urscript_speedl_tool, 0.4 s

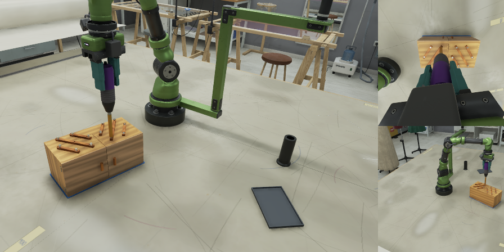R -195 294 701, 1 100 -1, -59 0 -80, 37. Camera 1348, 3 51 86, 100 -6 0

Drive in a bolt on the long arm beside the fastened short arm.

speedl(in_tool([0.000, -0.001, 0.004, 0.00, 0.00, 0.00]), a=5)
rq_move(182)
